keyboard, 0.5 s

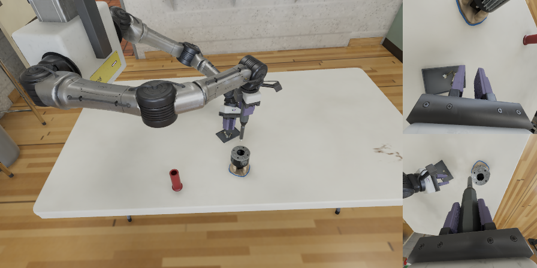R 129 598 703, -3 99 10, 26 11 -96, 32. L 81 841 855, -14 83 -54, -87 -37 -34, 22. Base. Camera 940, -4 72 69, 100 6 0

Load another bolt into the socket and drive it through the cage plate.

R> d5 f1 s9 i1 x22 L> a9 f10 w14 i5 e34 l20 x6
